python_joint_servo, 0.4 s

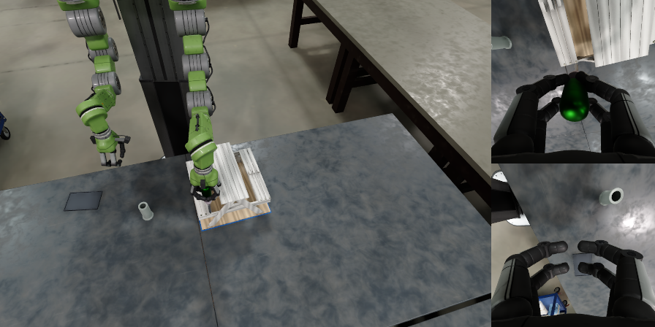R joints -14 -20 76 58 115 153 129, 468 -106 1000, 0 0 -100, 100 0 0, 13, tips 18 -14 131, 18 14 130, -18 15 131, -18 -14 131. L joints 8 35 24 54 60 -144 -40, 639 266 1012, 3 -4 -100, 0 100 -5, 7, tips 23 10 142, 18 -13 143, -18 -4 140, -18 10 142. Torso joints 792. Base. Camera 1208 404 1909, -62 1 -78, 0 100 0
right.servo_j([-0.236, -0.343, 1.330, 1.018, 2.009, 2.677, 2.246])
right.gripper.move(0.013)
right.move_thumb(0.018, -0.014, 0.131)
right.move_index(0.018, 0.014, 0.130)
right.move_middle(-0.018, 0.015, 0.131)
right.move_ring(-0.018, -0.014, 0.131)
left.servo_j([0.143, 0.605, 0.410, 0.948, 1.046, -2.512, -0.699])
left.gripper.move(0.007)
left.move_thumb(0.023, 0.010, 0.142)
left.move_index(0.018, -0.013, 0.143)
left.move_middle(-0.018, -0.004, 0.140)
left.move_ring(-0.018, 0.010, 0.142)
torso.move(0.792)
base.move(0.000, 0.000, 0.000)

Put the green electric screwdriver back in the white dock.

right.servo_j([-0.190, -0.370, 1.332, 1.035, 2.027, 2.655, 2.219])
right.move_index(0.018, 0.014, 0.131)
left.servo_j([0.122, 0.580, 0.447, 0.952, 1.068, -2.541, -0.655])
left.gripper.move(0.000)
left.move_thumb(0.018, -0.004, 0.134)
left.move_index(0.018, 0.015, 0.128)
left.move_middle(-0.018, 0.013, 0.129)
left.move_ring(-0.018, -0.014, 0.128)
torso.move(0.796)
